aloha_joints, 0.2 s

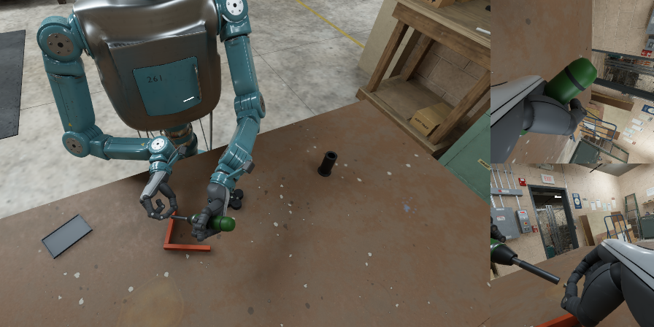R joints 20 18 -51 109 -60 -78 135, 534 -137 96, 88 20 -43, 36 -87 34, 0, tips 17 40 106, 19 52 108, 7 45 63. L joints 48 0 -37 75 53 -26 121, 652 -104 227, 33 -85 42, -63 13 76, 0, tips 35 -64 102, 20 -38 67, 5 -38 66. Torso joints 255. Base. Camera 893 -102 744, -54 28 -79, 43 90 3
[0.835, 0.003, -0.644, 1.307, 0.918, -0.458, 2.116, 0.00, 0.035, -0.064, 0.102, 0.020, -0.038, 0.067, 0.005, -0.038, 0.066, 0.350, 0.315, -0.892, 1.901, -1.046, -1.365, 2.356, 0.00, 0.017, 0.040, 0.106, 0.019, 0.052, 0.108, 0.007, 0.045, 0.063, 0.255, 0.000, 0.000, 0.000]

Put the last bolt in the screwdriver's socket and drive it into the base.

[0.836, 0.000, -0.640, 1.311, 0.904, -0.468, 2.126, 0.00, 0.034, -0.065, 0.102, 0.022, -0.046, 0.059, 0.006, -0.047, 0.058, 0.350, 0.420, -0.870, 1.996, -0.869, -1.260, 2.350, 0.01, 0.017, 0.045, 0.103, 0.020, 0.046, 0.105, 0.007, 0.045, 0.063, 0.255, 0.000, 0.000, 0.000]
